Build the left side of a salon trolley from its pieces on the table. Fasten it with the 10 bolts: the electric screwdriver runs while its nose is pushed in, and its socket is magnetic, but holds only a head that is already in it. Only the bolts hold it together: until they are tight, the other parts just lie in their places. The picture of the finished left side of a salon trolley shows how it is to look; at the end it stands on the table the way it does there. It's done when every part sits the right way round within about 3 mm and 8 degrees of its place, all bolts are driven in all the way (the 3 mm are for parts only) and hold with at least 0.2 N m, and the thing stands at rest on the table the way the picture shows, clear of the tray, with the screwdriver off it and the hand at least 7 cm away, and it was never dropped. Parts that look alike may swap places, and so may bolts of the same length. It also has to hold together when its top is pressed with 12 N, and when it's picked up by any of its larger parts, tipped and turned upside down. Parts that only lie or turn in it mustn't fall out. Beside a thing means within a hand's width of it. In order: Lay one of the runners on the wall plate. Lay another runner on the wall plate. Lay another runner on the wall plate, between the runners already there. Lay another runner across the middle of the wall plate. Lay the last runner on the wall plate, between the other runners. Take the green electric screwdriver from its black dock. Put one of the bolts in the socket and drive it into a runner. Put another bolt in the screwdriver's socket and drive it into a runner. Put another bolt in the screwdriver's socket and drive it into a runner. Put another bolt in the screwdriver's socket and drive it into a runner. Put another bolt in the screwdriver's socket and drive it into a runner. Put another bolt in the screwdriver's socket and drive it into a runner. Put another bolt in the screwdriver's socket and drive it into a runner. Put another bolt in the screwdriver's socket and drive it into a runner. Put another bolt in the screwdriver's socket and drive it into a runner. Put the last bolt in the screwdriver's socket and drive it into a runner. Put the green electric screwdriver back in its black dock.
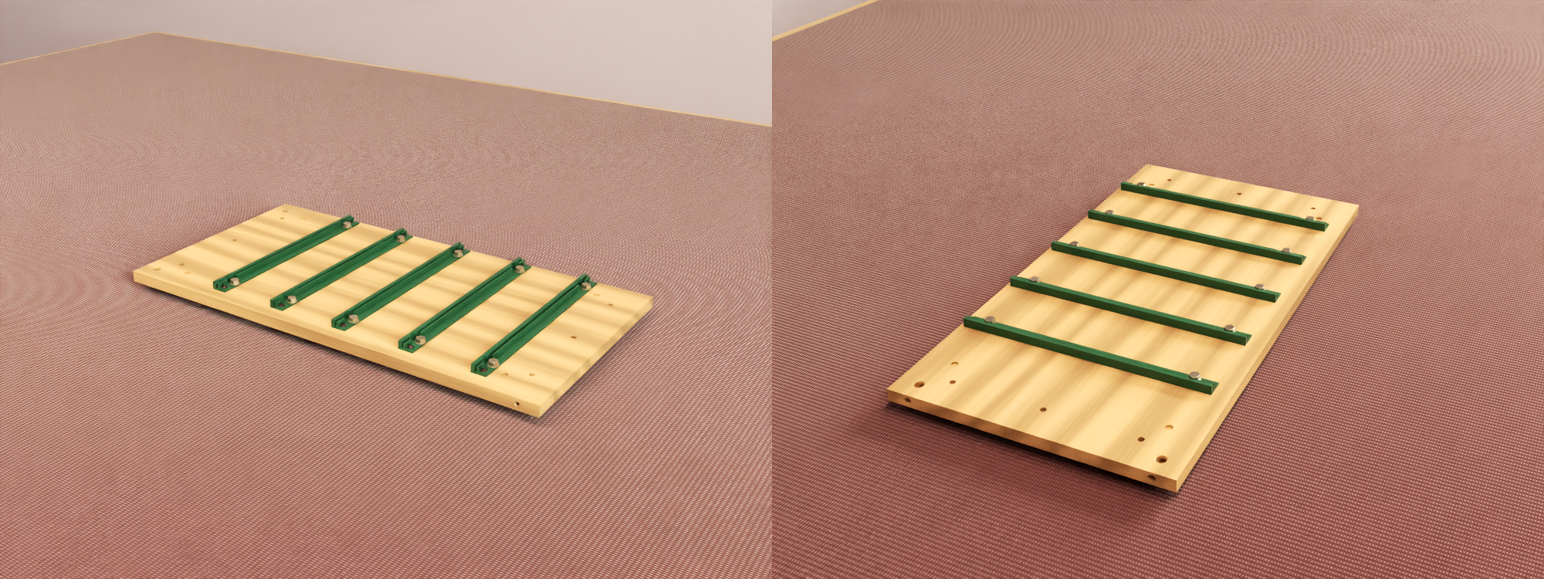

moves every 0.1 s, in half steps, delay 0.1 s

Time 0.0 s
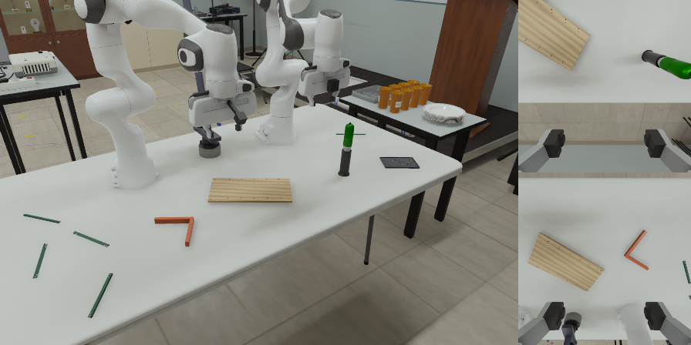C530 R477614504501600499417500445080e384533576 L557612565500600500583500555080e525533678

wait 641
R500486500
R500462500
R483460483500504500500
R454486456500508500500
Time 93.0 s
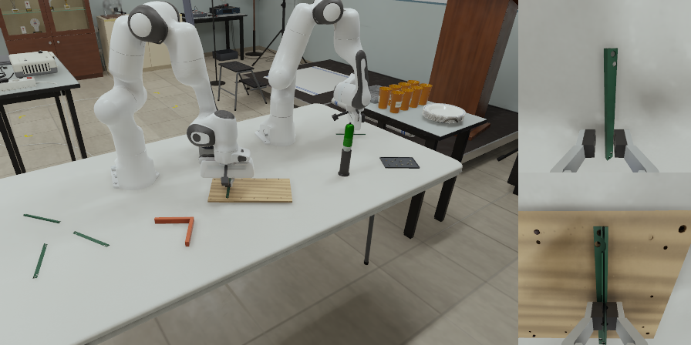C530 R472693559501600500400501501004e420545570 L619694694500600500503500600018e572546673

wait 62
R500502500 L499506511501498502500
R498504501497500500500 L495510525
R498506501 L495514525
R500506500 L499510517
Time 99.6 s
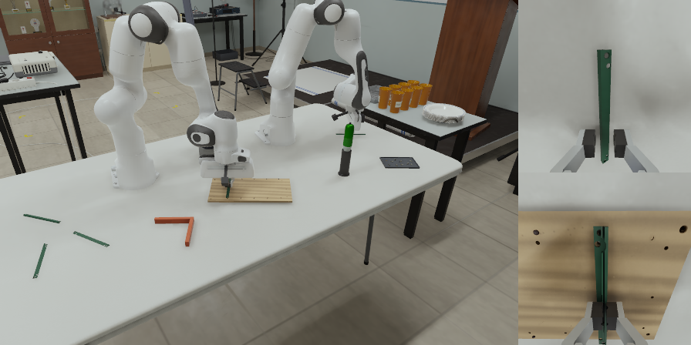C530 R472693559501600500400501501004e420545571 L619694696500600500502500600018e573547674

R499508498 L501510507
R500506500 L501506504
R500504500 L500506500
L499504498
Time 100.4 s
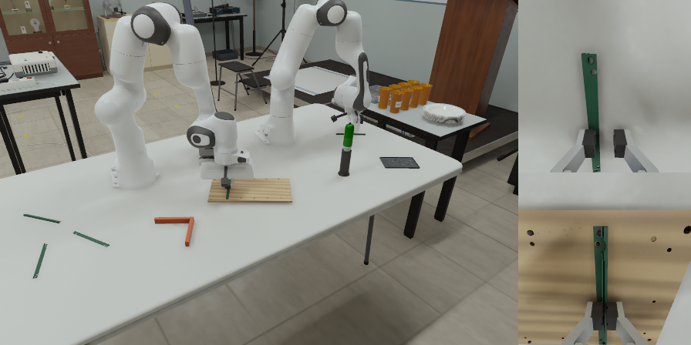C530 R472694559501600499400501501004e422546571 L619697698500600500502500600017e576548675

L498506483
L498506483
L498500483
L500492484
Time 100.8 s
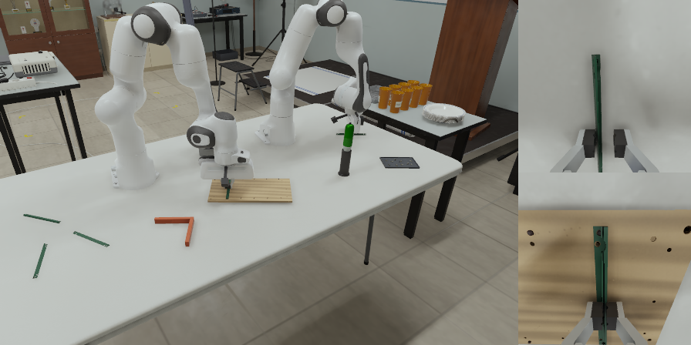C530 R472694559501600499400501501004e422546571 L619698695500600500502500600018e576549674

L500492484
L500496484
L501498483
L501500483
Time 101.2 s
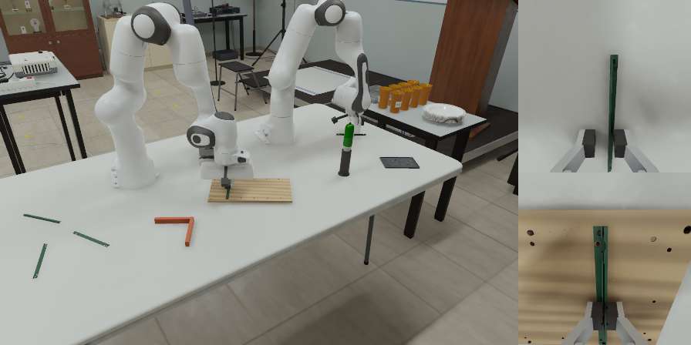C530 R472694559501600498400501501004e422546571 L618697691500600500502500600018e574548672

L500500484
L500498487
L500496497
L500494506
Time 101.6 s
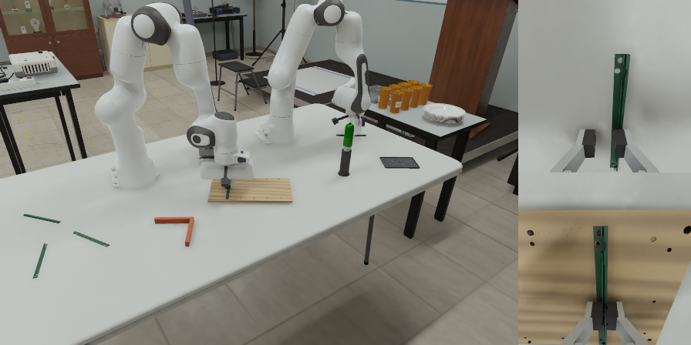C530 R472694559501600498400501501004e422546571 L618696688500600500502500600018e574547671

L499494514
L500496518
L500500518
L500500513
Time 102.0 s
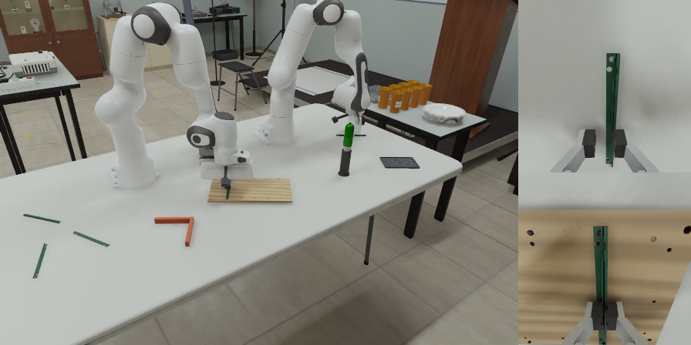C530 R472694559501600498400501501004e422546571 L618695690500600500502500600018e573547671

hold
hold
hold
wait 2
Re506502516 Le499498520
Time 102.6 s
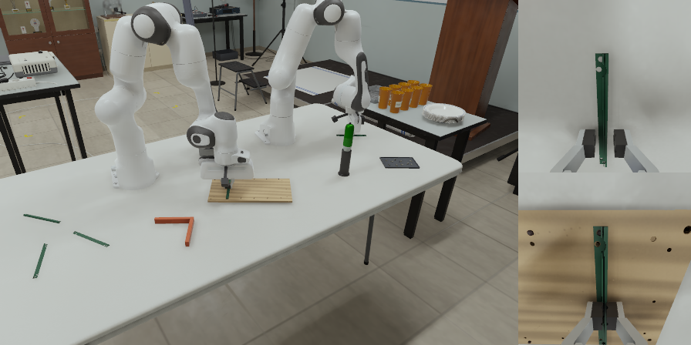C530 R472694559501600498400501501004e422546571 L618695692500600500502500600018e573547672

hold
hold
L502500499
hold
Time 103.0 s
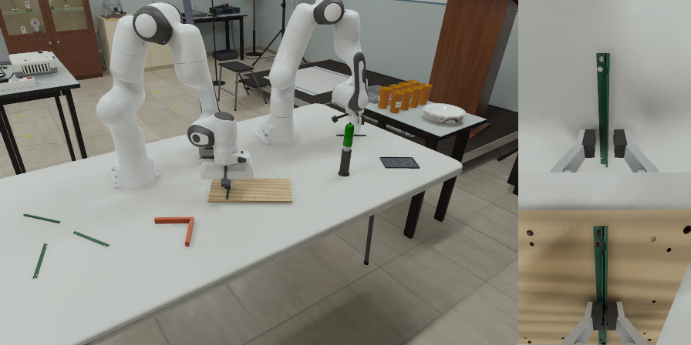C530 R472694559501600499400501501004e422546573 L619695692500600501503500600018e573547674

hold
L498500501
hold
hold
hold
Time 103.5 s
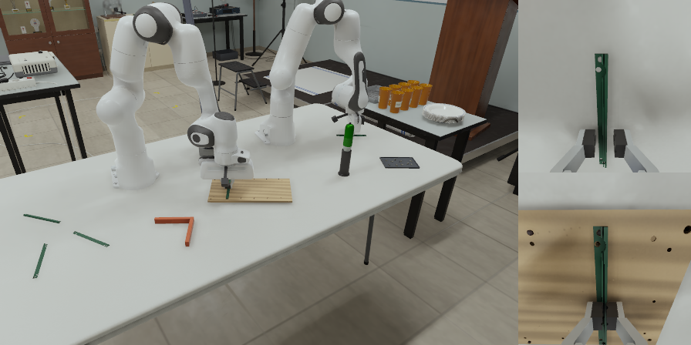C530 R472694559501600498400501501004e422546573 L618696692500600500502500600018e573547675

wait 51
L500502500
L502504499
L502506499
L500510500
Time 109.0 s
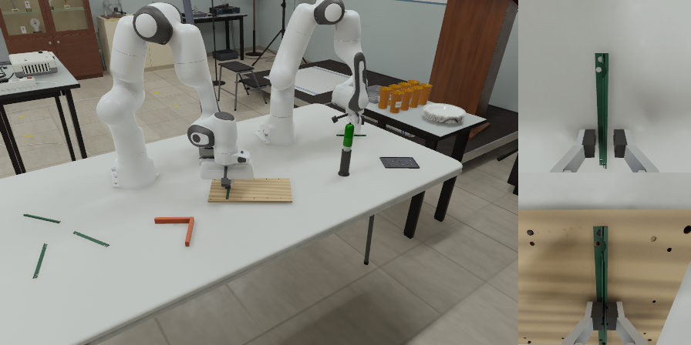C530 R472694559501600498400501501004e422546573 L619696692500600500502500600018e574547675

L500510500
L500508500500500500495
hold
hold
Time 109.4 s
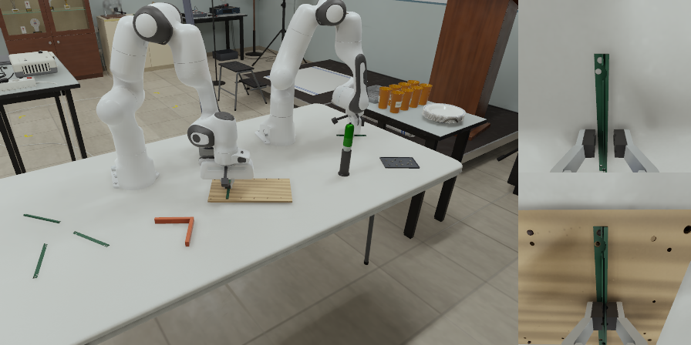C530 R472694559501600498400501501004e422546573 L619698692500600500502500600018e575548675

L500500500500500500496
hold
L500500500500500500497
hold
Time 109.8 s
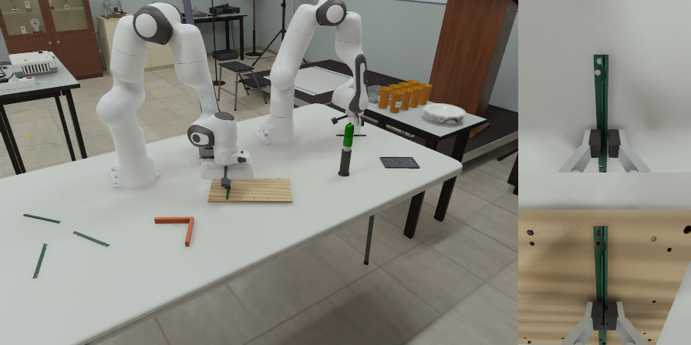C530 R472694559501600498400501501004e422546573 L619698692500600500502500600004e576548675

hold
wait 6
Le499498508
hold
hold
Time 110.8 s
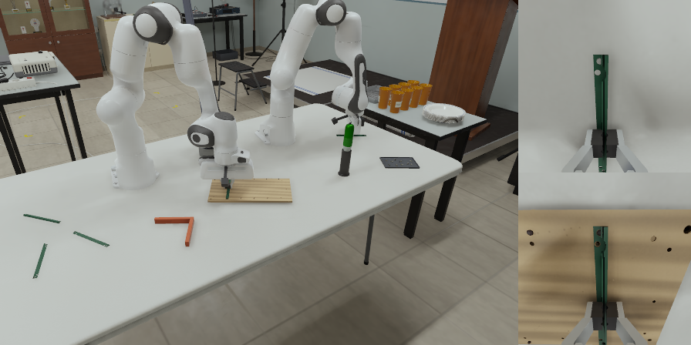C530 R472694559501600498400501501004e422546573 L619698692499600501502499600004e576548676

hold
L500500500
hold
hold
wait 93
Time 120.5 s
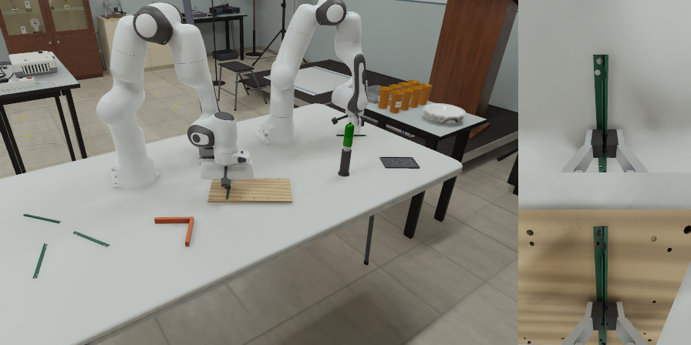C530 R472694559501600498400501501004e422546573 L619698692500600500502500600004e576548676

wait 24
R500500500500500500518
hold
hold
hold
R500496500 L500496500
